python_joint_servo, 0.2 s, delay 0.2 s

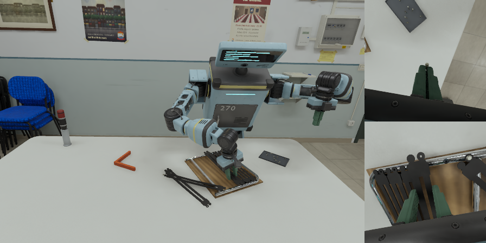R joints 100 28 -77 83 -95 85 28, 549 -112 51, -11 22 -97, 40 -88 -24, 27. L joints 123 60 -70 115 -78 111 -122, 438 299 276, 0 0 -100, 0 100 0, 2. Torso joints 378. Base. Camera 1355 -376 654, -92 3 -38, 2 100 2
right.servo_j([1.743, 0.490, -1.340, 1.447, -1.658, 1.491, 0.483])
right.gripper.move(0.027)
left.servo_j([2.140, 1.043, -1.215, 2.004, -1.360, 1.929, -2.137])
left.gripper.move(0.002)
torso.move(0.378)
base.move(0.000, 0.000, 0.000)

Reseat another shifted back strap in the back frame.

right.servo_j([1.684, 0.536, -1.334, 1.487, -1.643, 1.448, 0.462])
right.gripper.move(0.017)
left.gripper.move(0.000)
